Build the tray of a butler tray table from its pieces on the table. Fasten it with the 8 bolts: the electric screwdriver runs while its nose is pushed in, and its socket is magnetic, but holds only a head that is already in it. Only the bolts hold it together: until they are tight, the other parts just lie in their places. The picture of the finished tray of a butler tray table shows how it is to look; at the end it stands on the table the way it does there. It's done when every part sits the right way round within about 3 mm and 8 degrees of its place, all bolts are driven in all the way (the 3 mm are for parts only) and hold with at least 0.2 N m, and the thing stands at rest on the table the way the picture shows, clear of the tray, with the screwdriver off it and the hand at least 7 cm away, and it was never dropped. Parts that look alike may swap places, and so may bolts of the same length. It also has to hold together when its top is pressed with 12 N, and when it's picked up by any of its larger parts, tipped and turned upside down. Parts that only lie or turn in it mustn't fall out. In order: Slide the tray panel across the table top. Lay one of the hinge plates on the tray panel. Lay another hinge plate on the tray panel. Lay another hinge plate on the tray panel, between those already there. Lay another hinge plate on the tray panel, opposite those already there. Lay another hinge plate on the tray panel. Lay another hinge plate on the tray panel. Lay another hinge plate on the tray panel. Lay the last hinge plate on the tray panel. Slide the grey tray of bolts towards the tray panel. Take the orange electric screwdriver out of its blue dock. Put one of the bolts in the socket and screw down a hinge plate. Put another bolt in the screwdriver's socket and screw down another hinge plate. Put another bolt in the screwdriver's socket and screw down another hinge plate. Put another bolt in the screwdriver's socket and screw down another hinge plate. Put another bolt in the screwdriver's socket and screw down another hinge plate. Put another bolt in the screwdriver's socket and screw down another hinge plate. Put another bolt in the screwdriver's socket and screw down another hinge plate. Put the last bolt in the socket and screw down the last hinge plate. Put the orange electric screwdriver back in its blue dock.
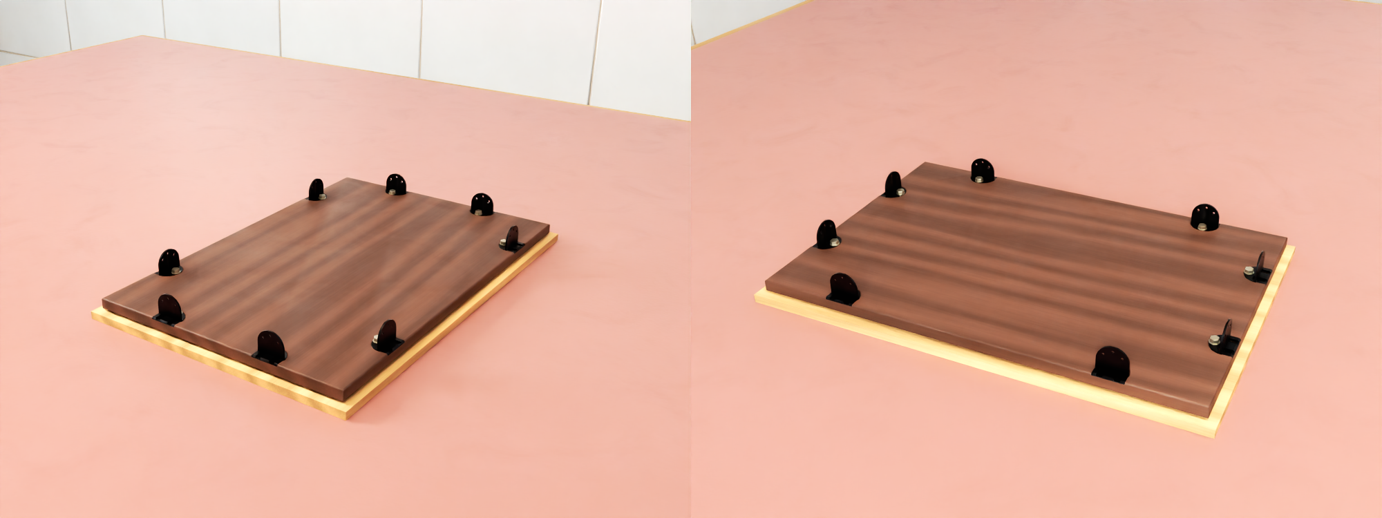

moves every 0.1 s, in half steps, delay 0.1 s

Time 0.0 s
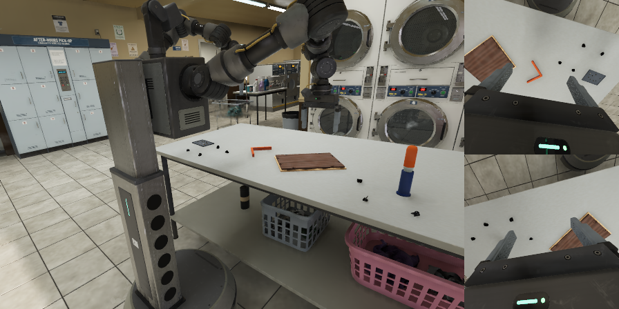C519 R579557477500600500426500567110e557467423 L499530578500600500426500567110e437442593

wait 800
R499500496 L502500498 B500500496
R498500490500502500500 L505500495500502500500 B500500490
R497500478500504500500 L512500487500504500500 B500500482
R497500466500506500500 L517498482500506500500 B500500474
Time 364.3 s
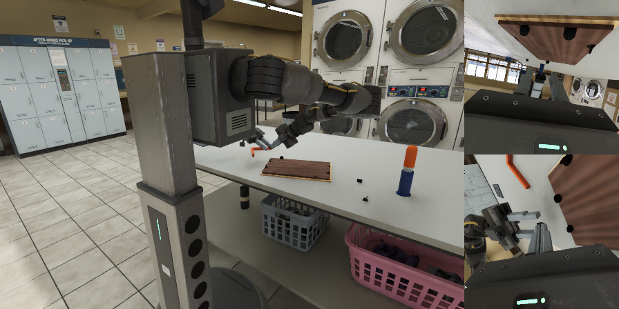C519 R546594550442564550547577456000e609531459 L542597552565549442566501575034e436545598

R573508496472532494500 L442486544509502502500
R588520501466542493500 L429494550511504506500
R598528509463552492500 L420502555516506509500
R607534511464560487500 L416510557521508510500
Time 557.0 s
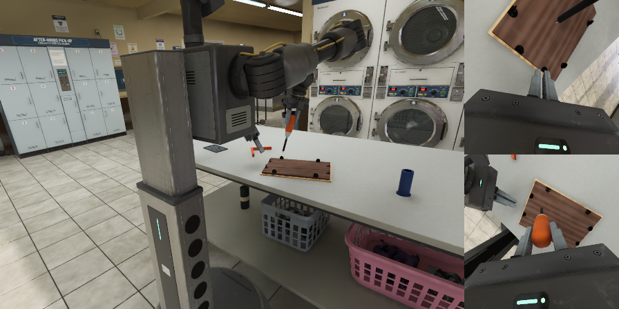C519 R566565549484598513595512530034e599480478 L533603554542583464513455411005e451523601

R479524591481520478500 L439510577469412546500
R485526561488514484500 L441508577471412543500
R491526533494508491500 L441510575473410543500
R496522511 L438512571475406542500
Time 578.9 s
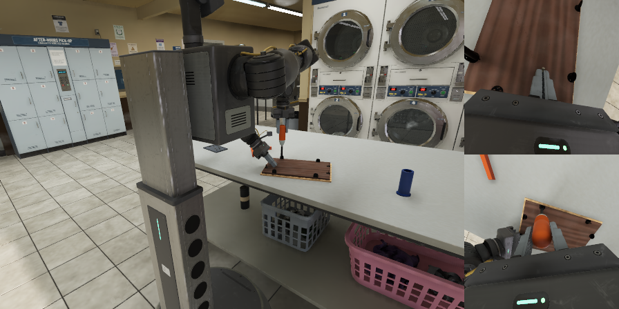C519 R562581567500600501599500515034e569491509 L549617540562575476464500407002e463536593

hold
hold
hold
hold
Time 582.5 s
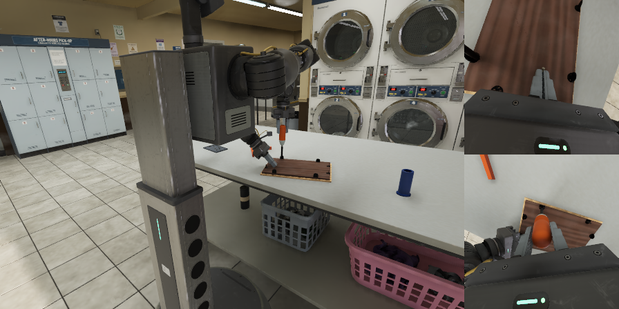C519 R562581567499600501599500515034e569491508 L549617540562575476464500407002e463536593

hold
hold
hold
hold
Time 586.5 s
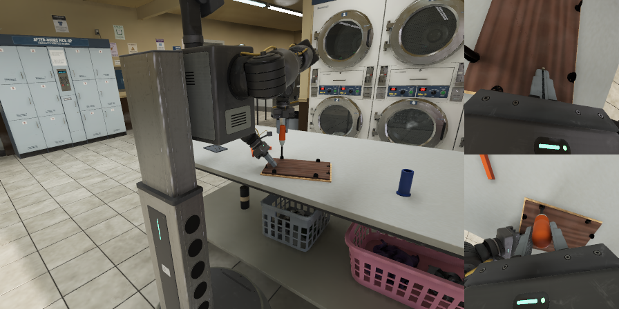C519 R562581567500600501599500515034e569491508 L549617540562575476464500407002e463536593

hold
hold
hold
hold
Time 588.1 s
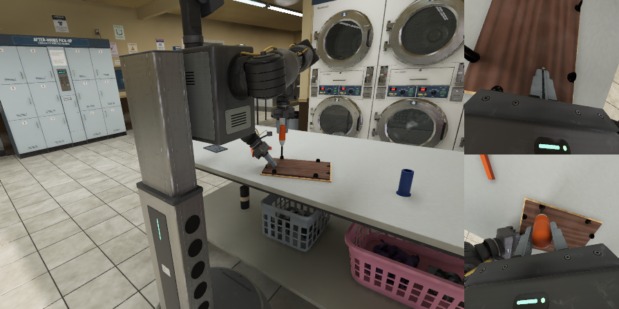C519 R562581567500600501599500515034e569491508 L549617540562575476464500407002e463536593

hold
hold
hold
hold
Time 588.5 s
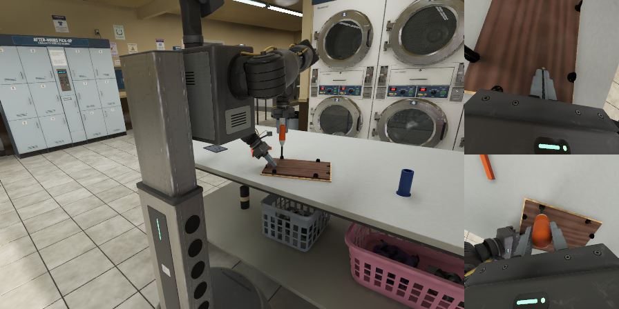C519 R562581567500600501599500515034e569491508 L549617540562575476464500407002e463536593

hold
hold
hold
hold
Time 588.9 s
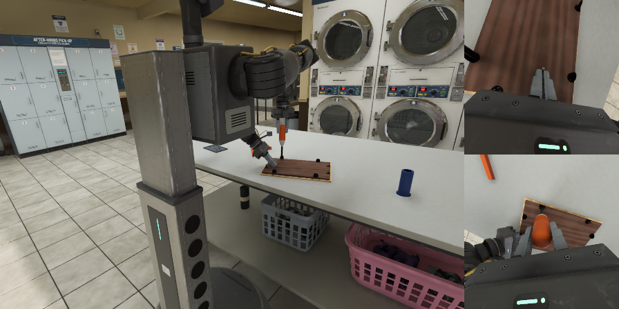C519 R562581567500600501599500515034e569491508 L549617540562575476464500407002e463536593

hold
hold
hold
hold
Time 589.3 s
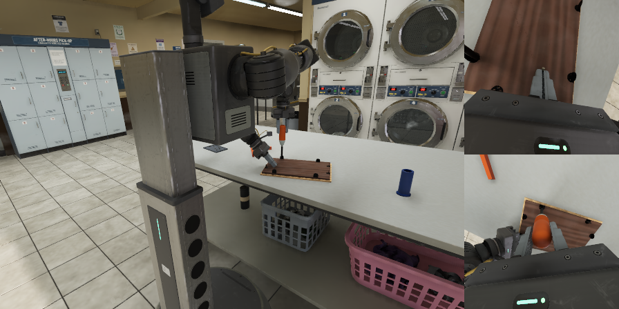C519 R562581567500600501599500515034e569491508 L549617540562575476464500407002e463536593

hold
hold
hold
hold
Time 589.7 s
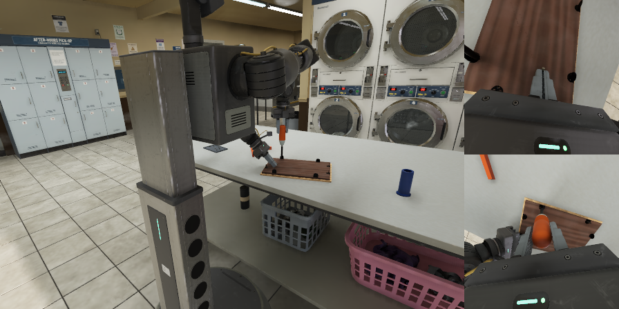C519 R562581567500600501599500515034e569491508 L549617540562575476464500407002e463536593

hold
hold
hold
hold
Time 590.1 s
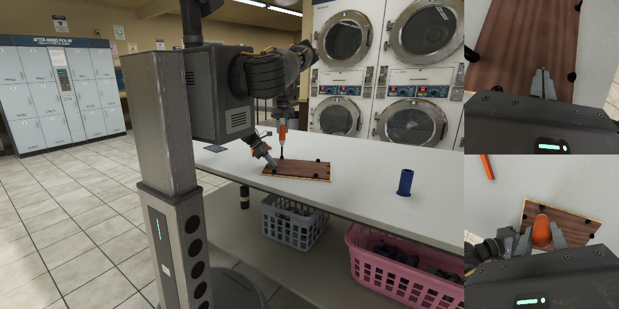C519 R562581567499600501599500515034e569491508 L549617540562575476464500407002e463536593

hold
hold
hold
hold
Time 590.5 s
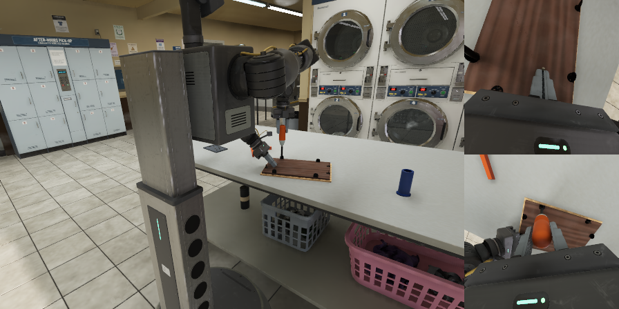C519 R562581567500600501599500515034e569491508 L549617540562575476464500407002e463536593

hold
hold
hold
hold
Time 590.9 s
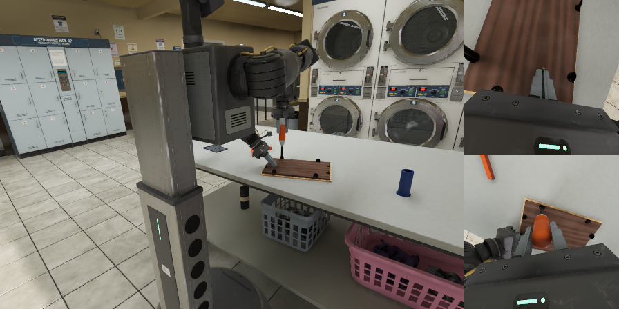C519 R562581567500600501599500515034e569491508 L549617540562575476464500407002e463536593

hold
hold
hold
hold
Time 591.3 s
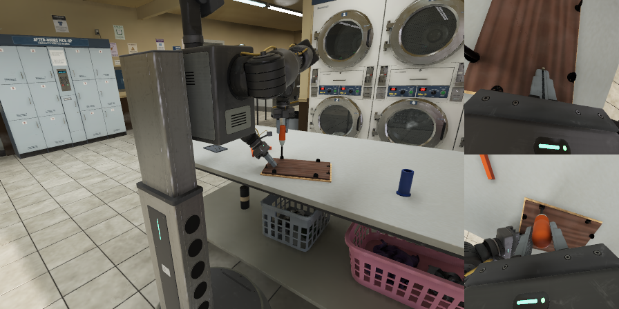C519 R562581567500600501599500515034e569491508 L549617540562575476464500407002e463536593

hold
hold
hold
hold
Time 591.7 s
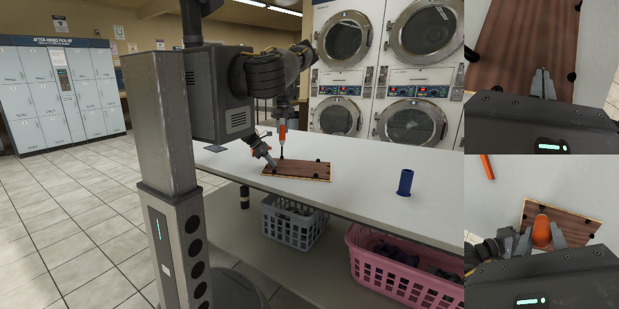C519 R562581567500600501599500515034e569491508 L549617540562575476464500407002e463536593

hold
hold
hold
hold
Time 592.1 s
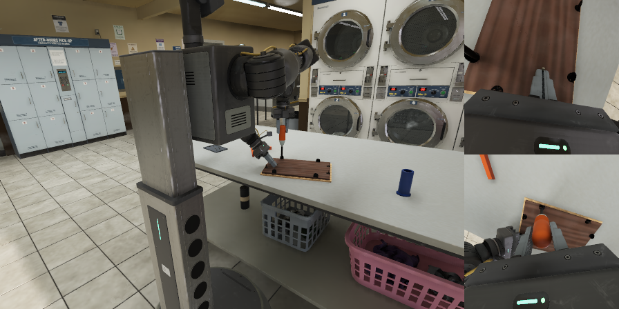C519 R562581567500600501599500515034e569491508 L549617540562575476464500407002e463536593

hold
hold
hold
hold
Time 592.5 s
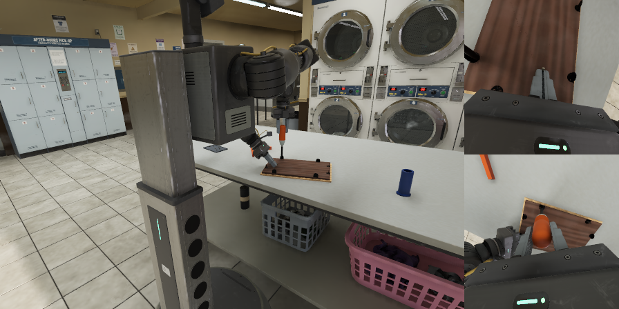C519 R562581567500600501599500515034e569491508 L549617540562575476464500407002e463536593

hold
hold
hold
hold
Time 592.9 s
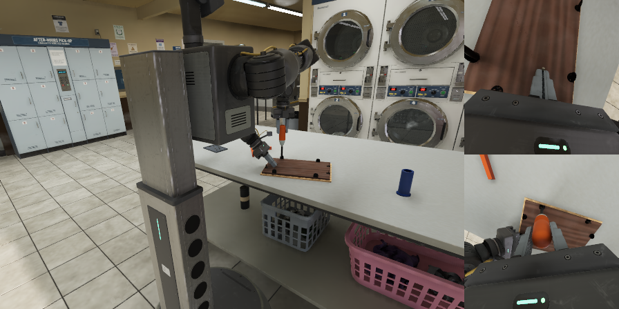C519 R562581567500600501599500515034e569491508 L549617540562575476464500407002e463536593

hold
hold
hold
hold
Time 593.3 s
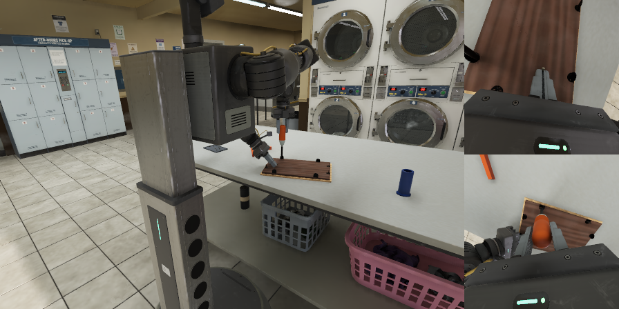C519 R562581567499600501599500515034e569491508 L549617540562575476464500407002e463536593

hold
hold
hold
hold
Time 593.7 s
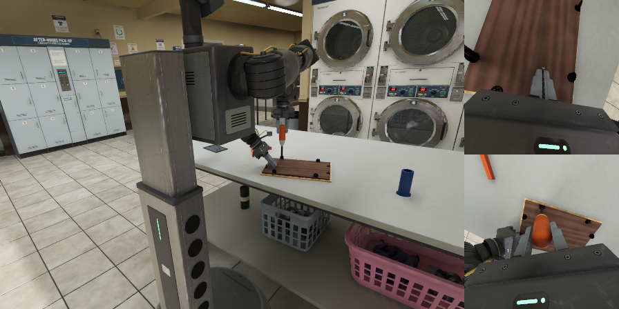C519 R562581567500600501599500515034e569491508 L549617540562575476464500407002e463536593

hold
hold
hold
hold
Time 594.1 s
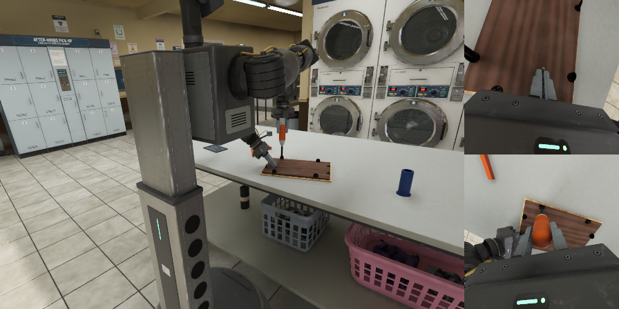C519 R562581567500600501599500515034e569491508 L549617540562575476464500407002e463536593

hold
hold
hold
hold
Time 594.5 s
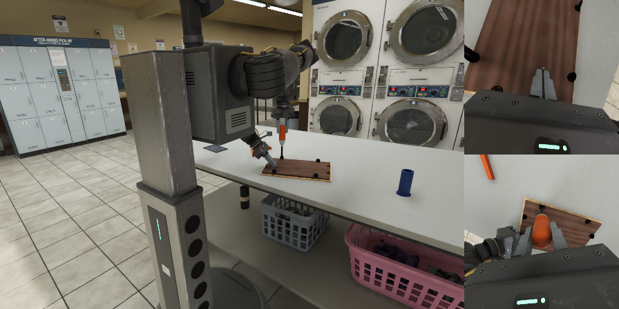C519 R562581567500600501599500515034e569491508 L549617540562575476464500407002e463536593

hold
hold
hold
hold
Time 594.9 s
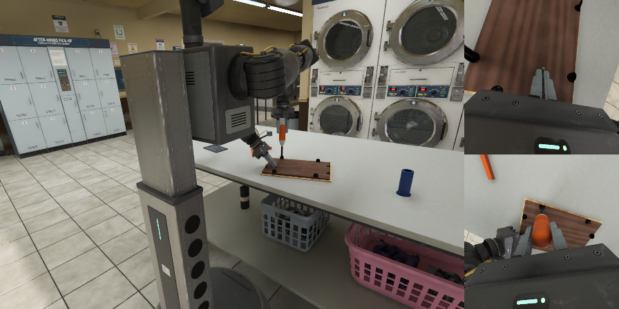C519 R562581567499600501599500515034e569491508 L549617540562575476464500407002e463536593

hold
hold
hold
hold
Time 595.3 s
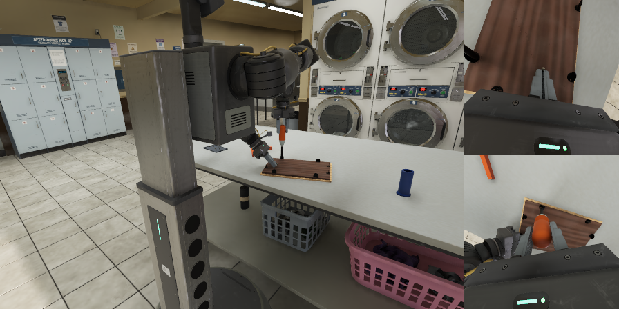C519 R562581567500600501599500515034e569491508 L549617540562575476464500407002e463536593

hold
hold
hold
hold
